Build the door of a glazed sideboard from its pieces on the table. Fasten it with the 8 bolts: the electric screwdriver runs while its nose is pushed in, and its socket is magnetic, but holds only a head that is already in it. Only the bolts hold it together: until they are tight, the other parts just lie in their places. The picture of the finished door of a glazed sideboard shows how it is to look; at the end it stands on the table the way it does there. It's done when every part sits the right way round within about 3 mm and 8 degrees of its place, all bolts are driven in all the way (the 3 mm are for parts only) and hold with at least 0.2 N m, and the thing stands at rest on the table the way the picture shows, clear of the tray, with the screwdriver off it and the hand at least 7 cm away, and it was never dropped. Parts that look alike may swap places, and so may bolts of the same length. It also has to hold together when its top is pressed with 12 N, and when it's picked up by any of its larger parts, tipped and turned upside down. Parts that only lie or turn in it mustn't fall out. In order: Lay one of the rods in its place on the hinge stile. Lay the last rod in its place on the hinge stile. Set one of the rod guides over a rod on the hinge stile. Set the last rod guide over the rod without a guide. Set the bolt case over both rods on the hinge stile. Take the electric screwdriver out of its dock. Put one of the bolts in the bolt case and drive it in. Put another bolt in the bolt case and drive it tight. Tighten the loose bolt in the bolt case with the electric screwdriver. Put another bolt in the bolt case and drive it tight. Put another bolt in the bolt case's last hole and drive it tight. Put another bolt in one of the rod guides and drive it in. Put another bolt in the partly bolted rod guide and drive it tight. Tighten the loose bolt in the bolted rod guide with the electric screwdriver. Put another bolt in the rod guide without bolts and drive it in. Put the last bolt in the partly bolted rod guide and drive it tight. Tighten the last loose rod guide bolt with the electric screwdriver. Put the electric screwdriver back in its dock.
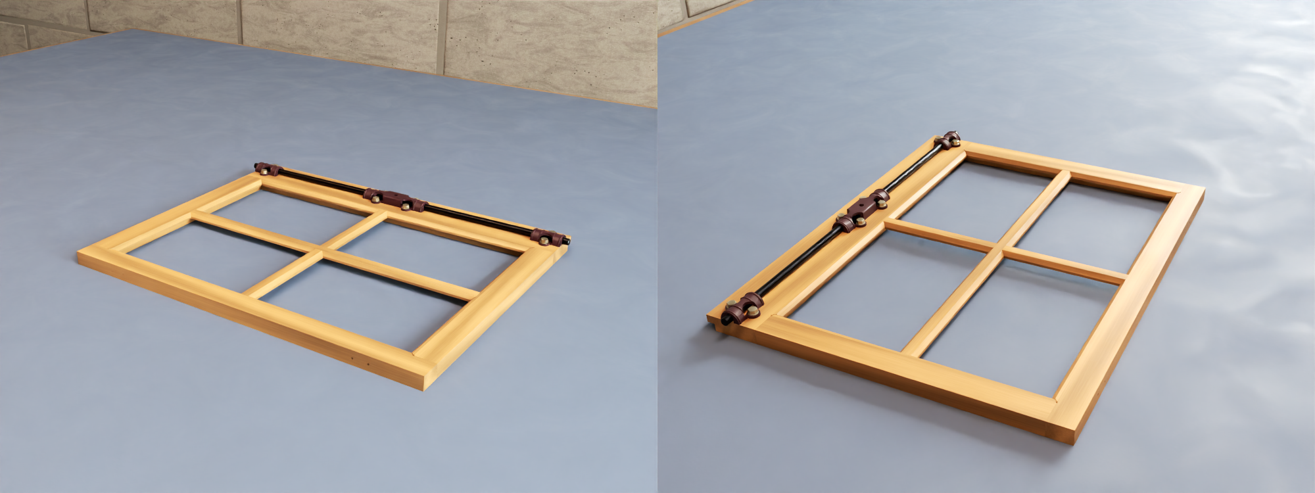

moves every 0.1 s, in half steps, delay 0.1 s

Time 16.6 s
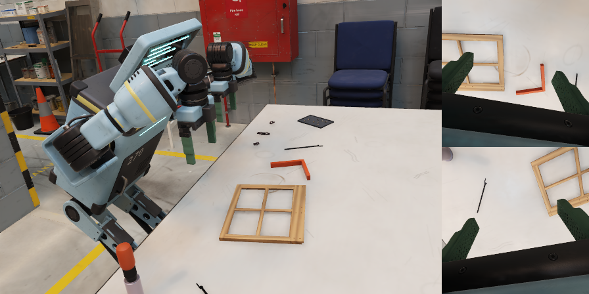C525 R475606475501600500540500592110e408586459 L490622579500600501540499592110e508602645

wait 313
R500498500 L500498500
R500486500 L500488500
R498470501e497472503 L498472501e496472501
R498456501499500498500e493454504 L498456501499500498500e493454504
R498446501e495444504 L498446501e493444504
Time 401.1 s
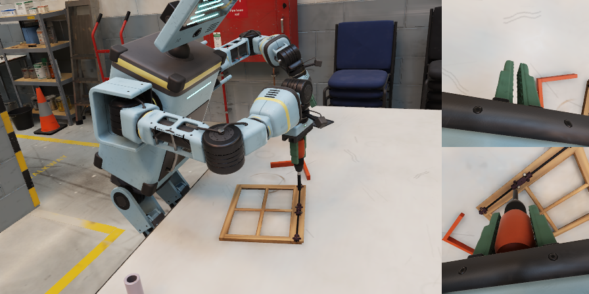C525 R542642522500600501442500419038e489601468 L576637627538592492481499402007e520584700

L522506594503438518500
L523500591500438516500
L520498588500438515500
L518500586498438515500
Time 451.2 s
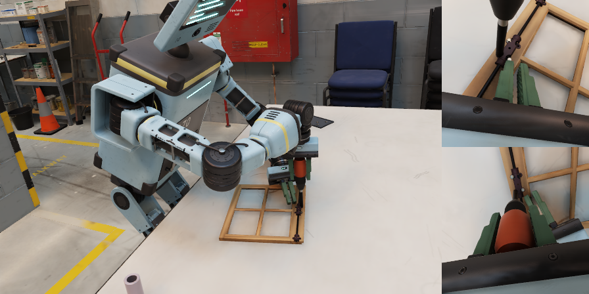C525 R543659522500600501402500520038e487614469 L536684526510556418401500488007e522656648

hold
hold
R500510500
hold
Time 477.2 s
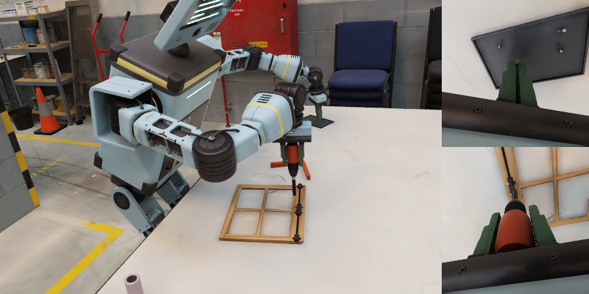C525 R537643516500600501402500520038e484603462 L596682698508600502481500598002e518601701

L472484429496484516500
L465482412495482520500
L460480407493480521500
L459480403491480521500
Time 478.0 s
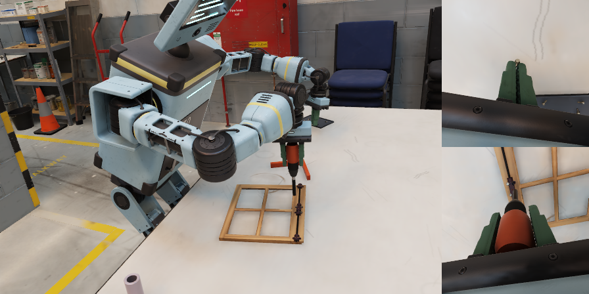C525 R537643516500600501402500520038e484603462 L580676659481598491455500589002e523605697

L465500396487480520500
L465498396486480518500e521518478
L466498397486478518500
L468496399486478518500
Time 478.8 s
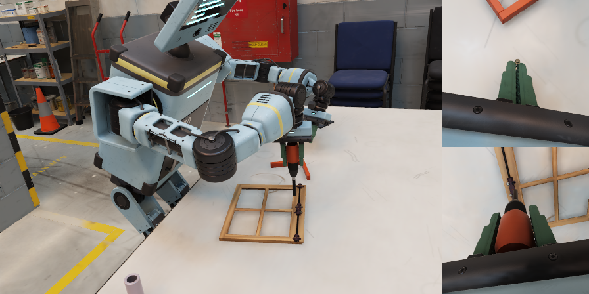C525 R537643516500600501402500520038e484603462 L565675614462585463429499570002e531616686

L467498401481480515500
L468498399481480514500
L472498398480478512500
L472496398480478512500
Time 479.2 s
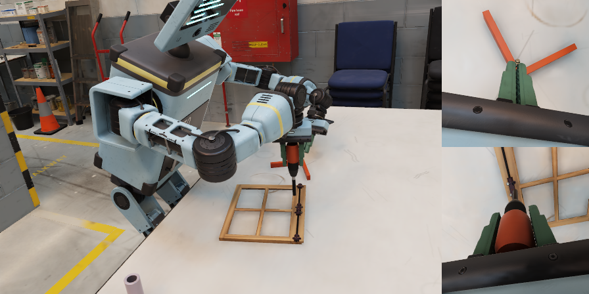C525 R537643516500600501402500520038e484603462 L558674591461574446419500558002e532624680

L470496398480478512500e504530470
L467498397480478510500
L466504397480478510500
L468508399479478508500
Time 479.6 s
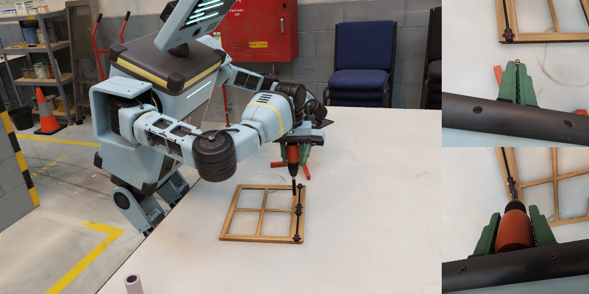C525 R537643516500600501402500520038e484602462 L551674568465562429410499544002e532632673

L472506400479480508500
L472506398479480506500
L471508396479478506500
L470512400478478504500
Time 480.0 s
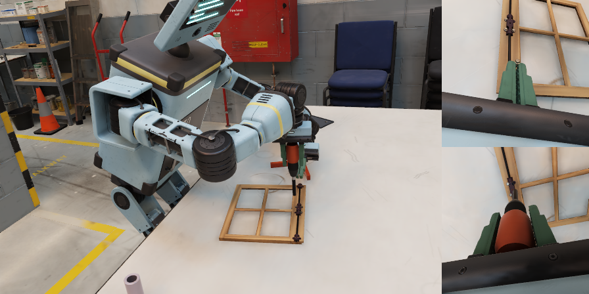C525 R537643516500600501402500520038e484602462 L544675545474548416404499529002e530643661

L472512406480480503500
L479510417484486502500e490534442
L485506430490490501500
L490504442
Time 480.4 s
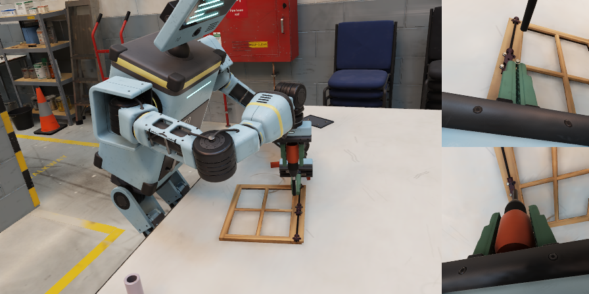C525 R537643516500600501402500520038e484603462 L539677525484535408401499517002e528651649

L494502454
L495502468
L497502480
L499502490
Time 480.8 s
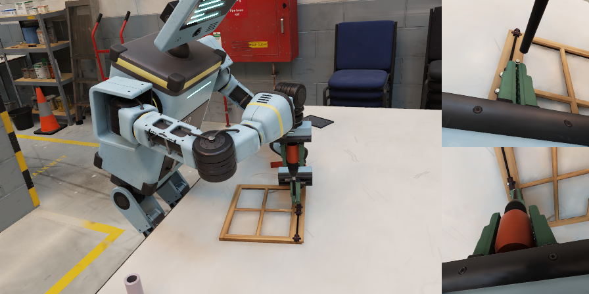C525 R537643516500600501402500520038e484603462 L538677516485534407401499515002e528652642

hold
hold
hold
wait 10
R499500498
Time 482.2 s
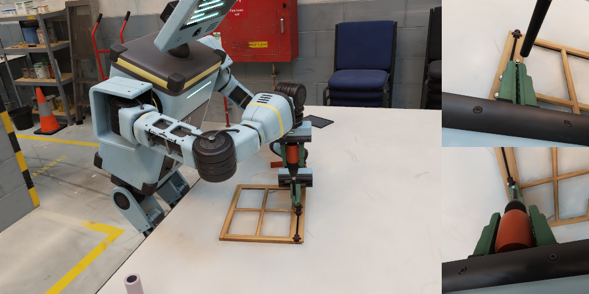C525 R537643516500600501402500520038e484603462 L538678515486534407401500515002e528652641

R501502496
R501504496
R499504498
R499506498
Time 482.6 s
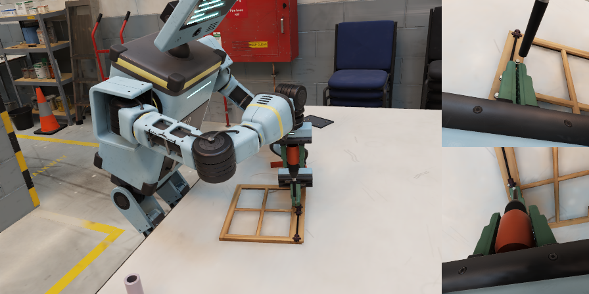C525 R537644515500600501402500520038e483603461 L538678515486534407401500515002e528652641

R501506496
R501504496
R499504498 L500498500
R498504501
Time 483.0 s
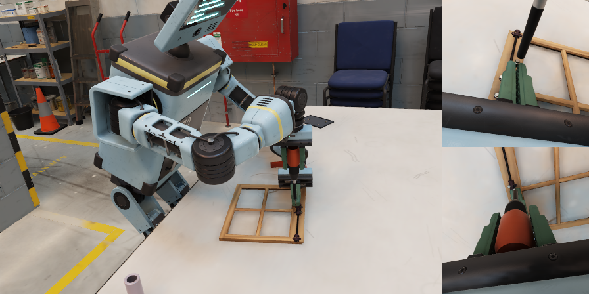C525 R537646515500600501402500520038e483604461 L538678515485534407401500515002e528652641

R498504501
R500504500
R500504500
R500502500
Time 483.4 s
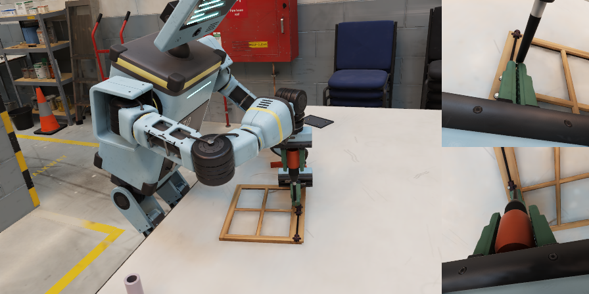C525 R537647515500600501402500520038e483605461 L538678515485534407401500515002e528652641

R500502500
R500498500
hold
hold
hold
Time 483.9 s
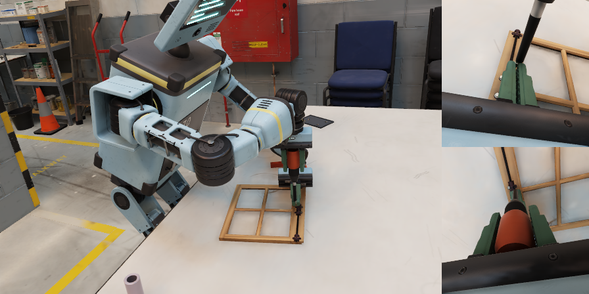C525 R537647515500600501402500520038e483605461 L538678515486534407401500515002e528652641

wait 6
R501498502
R502496501
hold
R500496500
R500498500
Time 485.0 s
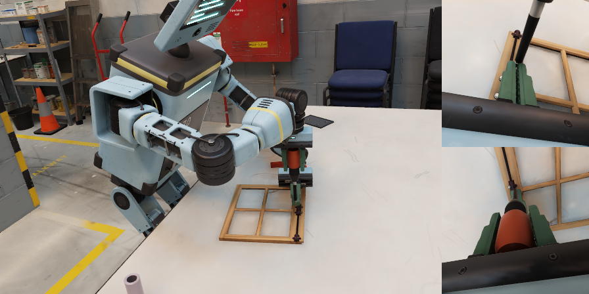C525 R537647515500600501402500520038e483604461 L538677515486534407401500515002e528652641

R500500500
R501502502
R501502502
R500502500
R500498500
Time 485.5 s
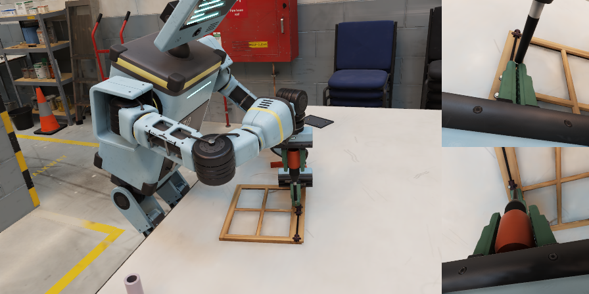C525 R537647515500600501402500520038e483605461 L538678515486535407401500515002e528652641

hold
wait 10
R502500499
hold
hold
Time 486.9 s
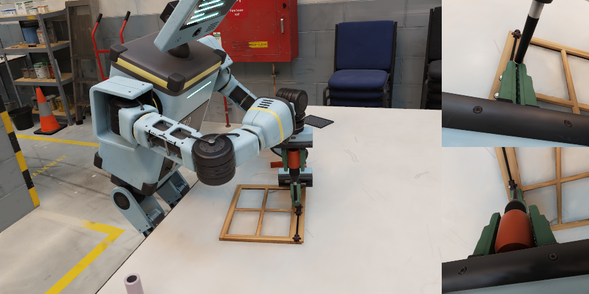C525 R538647515500600501402500520038e483605461 L538678515486534407401500515002e528652641

R499498502
hold
R499500502
R498500501 L500500500
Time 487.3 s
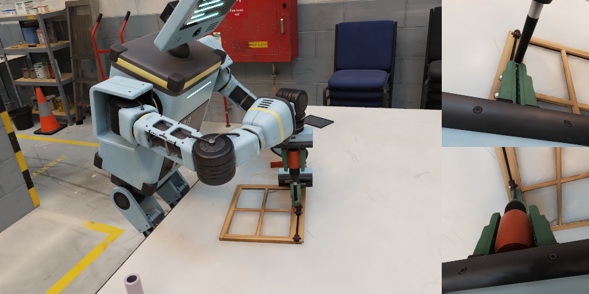C525 R537647515500600500402500520038e483605461 L538678515485534407401500515002e528652641

R498500499
R499498498
hold
R501500502
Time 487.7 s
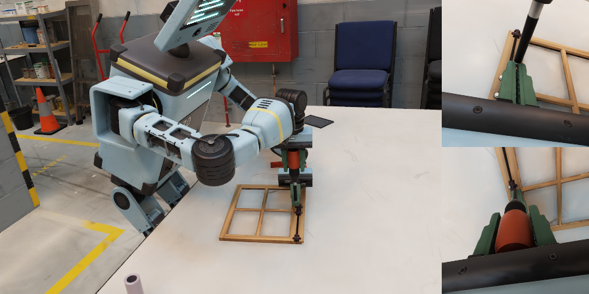C525 R537647515500600501402500520038e483605461 L538678515485534407401500515002e528652641

R501500502500492500500
R500500500500476500500
R500498500500466500500
R500498500500462500500
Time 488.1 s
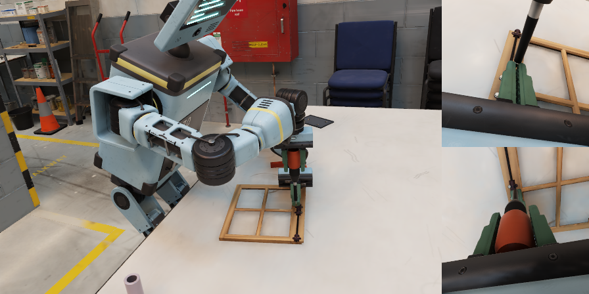C525 R537647515500600501400500508038e483604461 L538678515486534407401500515002e528652641

R500500500500462500500
R500500500500464500500
R500500500500464500500
R500498500500464500500
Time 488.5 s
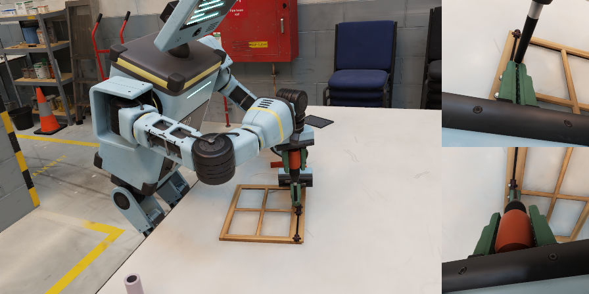C525 R537647515500600501402500480038e483604461 L538677515486534407401500515002e528652641

R501498502500462500500
R501498502500462500500
R500500500500464500500
R500500500500464500500
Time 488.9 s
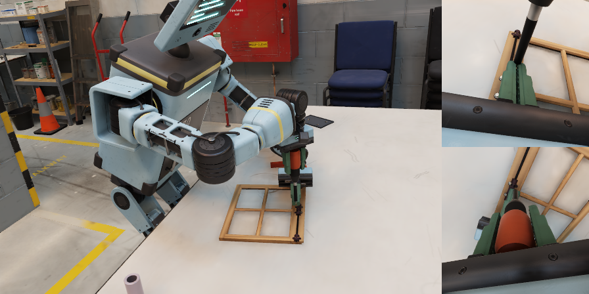C525 R538647515500600500412500452038e483603461 L538677515486534407401500515002e528652641

R500500500500464500500
R500500500500464500500
R500500500500462500500
R500500500500462500500
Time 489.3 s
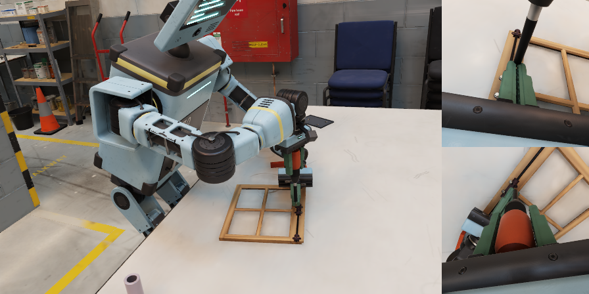C525 R538648515500600500429500429038e483603461 L538678515486535407401500515002e528652641

R500500500500472500500
hold
R500498500500498500500
hold
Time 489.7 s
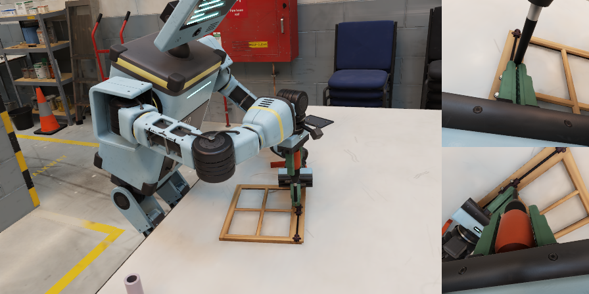C525 R538648515500600500442500419038e483603461 L538678515486535407401500515002e528652641

hold
Re500530508
hold
R500502500
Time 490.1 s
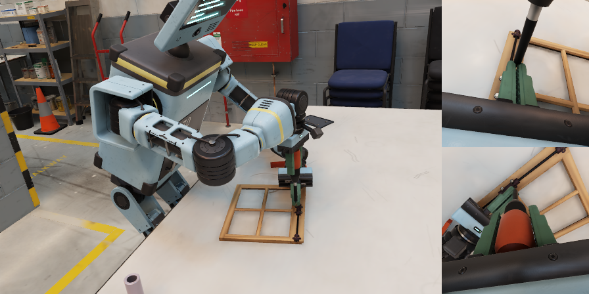C525 R538648515500600500442500419038e483606462 L538678515485535407401500515002e528652641

L500498500500500500514
R500500500 L500500500500500500507
hold
hold
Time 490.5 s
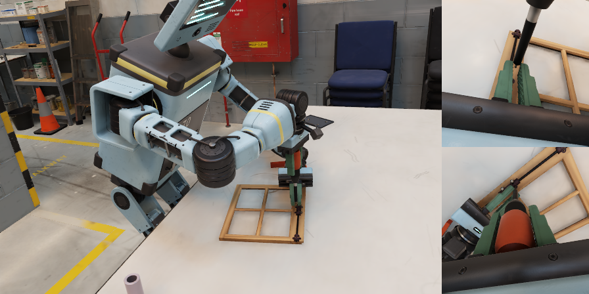C525 R538648515500600500442500419038e483606462 L538678515485535407401500515009e528652641

L498500501500500500497
L500502506
L500504516
R500498500500500500500 L500508529508500500500
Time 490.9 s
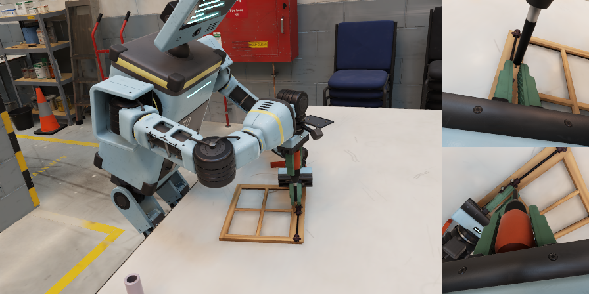C525 R538648515500600501442501419038e483607462 L538678517486535407401500515003e528652643

L497510540520500497506
L497510540528500495500
L496508536528500496500
R499504498 L497508526522500498500
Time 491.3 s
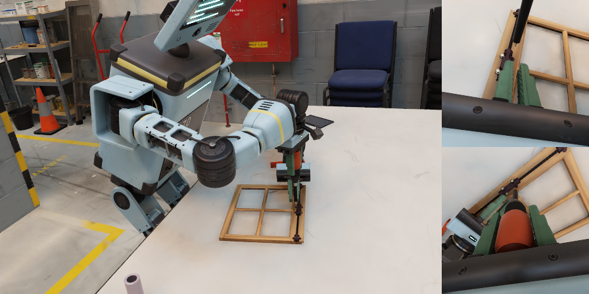C525 R538648515500600501442500419038e483607462 L537680525487551415401500515008e531648648

R499512498 L500512516516500498500
R498516499 L500514508510500497500
R496516499 L499514502
R496512499 L498510501
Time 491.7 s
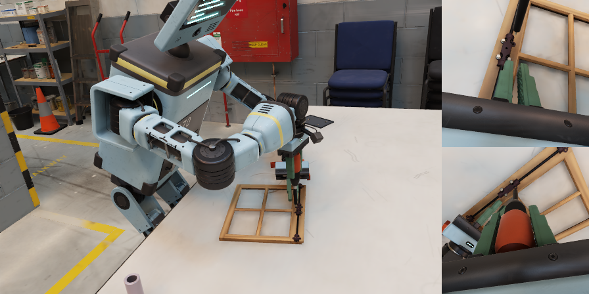C525 R537651515500600501442500419038e482608462 L537683528488558419401500515008e532647648

R498504501
hold
hold
hold
hold
L500500500
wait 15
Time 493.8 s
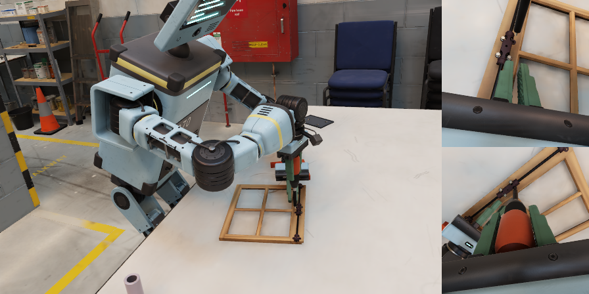C525 R537652515500600501442500419038e482609462 L537683528488558419401500515008e531647648

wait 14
R500502500
R500506500
R502508499
R502506499
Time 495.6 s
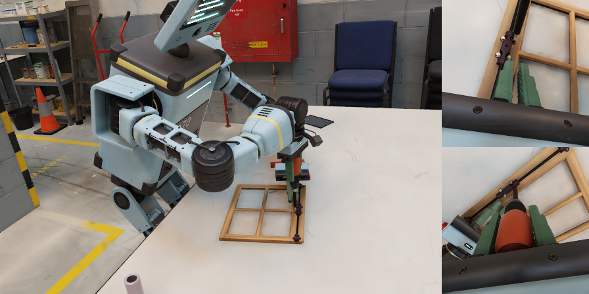C525 R537654515500600501442500419038e482609462 L537683528488558419401500515008e531647648

R501504502
R501504502
R501504502
R500506500
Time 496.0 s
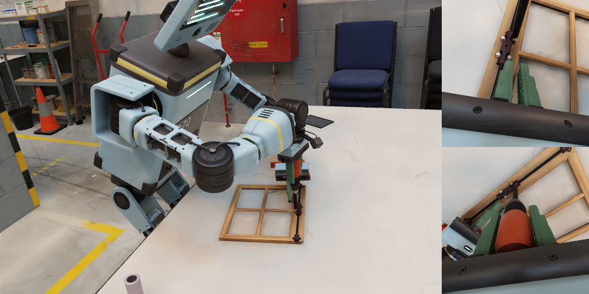C525 R537655515500600501442500419038e482610462 L537683528488558419401500515008e531647648

R500504500
R502502499
R502502499
R499502498
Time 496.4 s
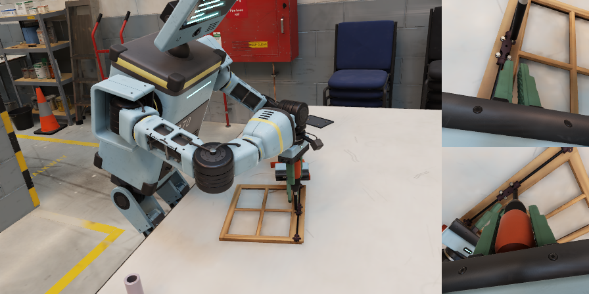C525 R538656515500600501442500419038e482611462 L537683528488558419401500515008e531647648

R500498500
R500498500
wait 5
L500502500
L501508502
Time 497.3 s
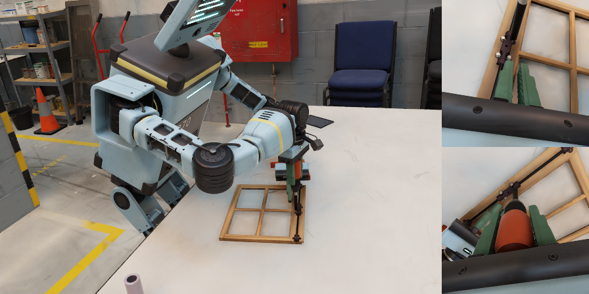C525 R538656515500600501442500419038e482611462 L537684528488558419401500515008e531647648

L499510502
L499512502
L499514502
hold
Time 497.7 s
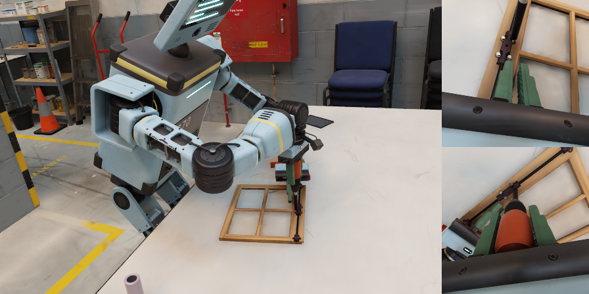C525 R538656515500600501442500419038e482610462 L537684528488557418401501515008e531648648

hold
hold
R499498498
hold
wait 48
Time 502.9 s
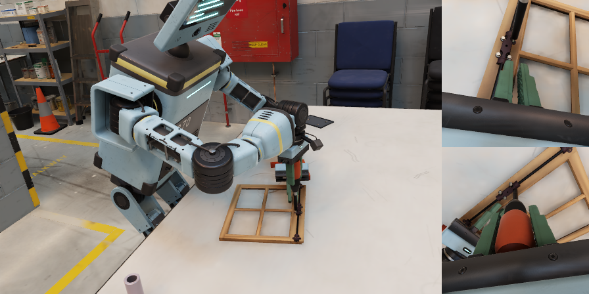C525 R537656515500600501442500419038e482611462 L537684528488556418401501515008e531648648

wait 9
R502496501
hold
hold
hold
R500502500
R500504500
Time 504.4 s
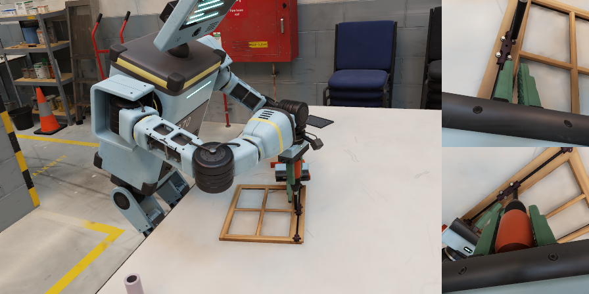C525 R538656515500600501442500419038e482610462 L537684528488556418401501515008e531648648

R499504498
R500498500 L500500500500500500500
hold
hold
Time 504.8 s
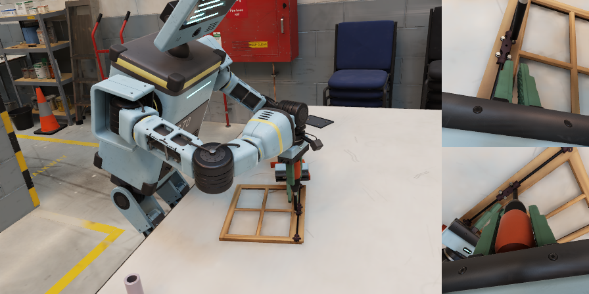C525 R538656515500600501442500419038e482611462 L537684528488556418401501515008e531648649

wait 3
R500500500
hold
L500504500
R499498498 L500508500502500501500
L498512501
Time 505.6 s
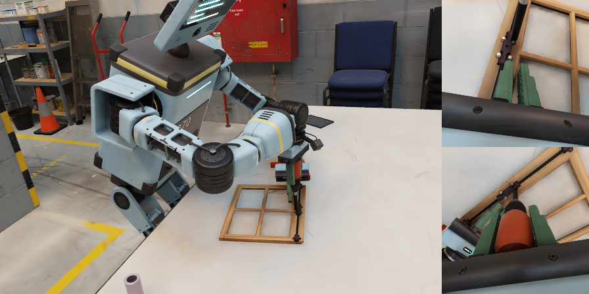C525 R538656515500600501442500419038e482611462 L537684527488556418401501515008e531648648

L498514501
R500500500
hold
hold
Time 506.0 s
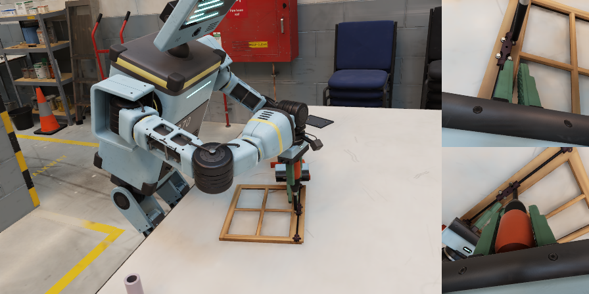C525 R537656515500600501442500419038e482611462 L537684527488556418401501515008e531648648

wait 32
R500496500
hold
hold
hold
hold
R502502499
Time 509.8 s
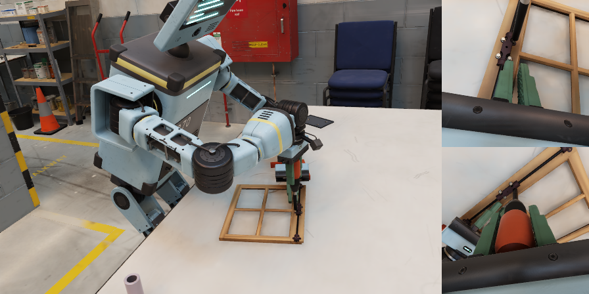C525 R537656515500600501442500419038e482610462 L537684527488556418401501515008e531648648

R502504499
R500504500
R499502498
R499502498
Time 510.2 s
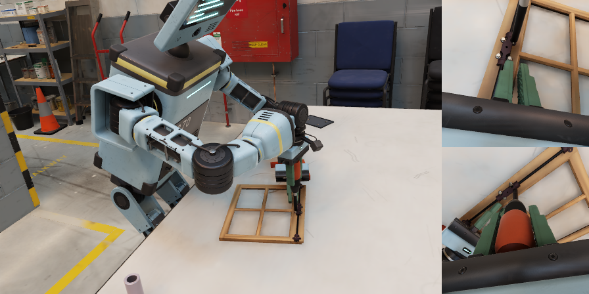C525 R537657515500600501442500419038e482611462 L537684527488556418401501515008e531648648

R500504500
hold
R500502500
R500498500 L500500500500500500500
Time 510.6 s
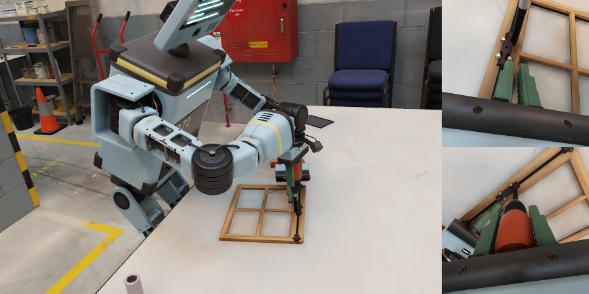C525 R537657515500600501442501419038e482611462 L537684527488556418401501515008e531648648

hold
hold
hold
hold
hold
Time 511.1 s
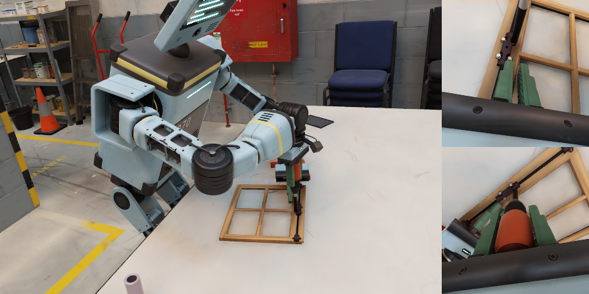C525 R537657515500600501442500419038e482611462 L537684527488556418401501515008e531648648

hold
L500504500
L501508502502500501500
L499512502505500503500
L499514502
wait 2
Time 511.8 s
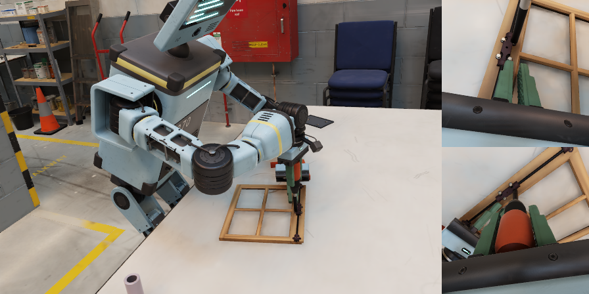C525 R537657515500600501442500419038e482611462 L537684527488556418401500515008e531648648

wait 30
R500502500
R500506500
R500508500
R500510500
hold
